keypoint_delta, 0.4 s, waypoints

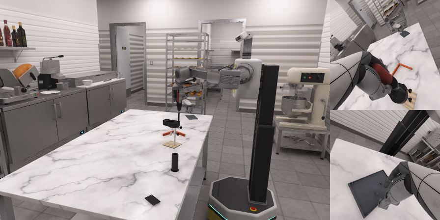R 253 619 2316, 0 100 0, 63 0 -78, 3, tips 17 37 122, 19 65 124, 7 47 80, -11 44 71. L 98 327 1553, 0 100 4, 23 3 -97, 28, tips 16 -31 133, 27 -76 135, 7 -75 135, -11 -72 131. Base. Camera 1424, 0 24 97, 100 0 0

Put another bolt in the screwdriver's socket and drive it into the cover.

R500500500498500504503500497t500500500i500500500m500500500r500500500 L501504500496499514503500485t499462483i495529490m499510497 B500500500
